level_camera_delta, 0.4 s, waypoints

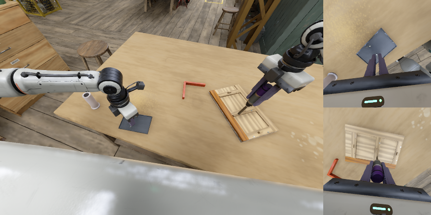R 388 388 295, 2 100 0, 29 -1 -96, 29. L -143 494 244, 0 100 0, 68 0 -73, 10. Base. Camera 535, 0 84 55, 100 0 0

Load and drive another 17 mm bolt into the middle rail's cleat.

R500508499500500500471 L500500501500500500500 B500500500
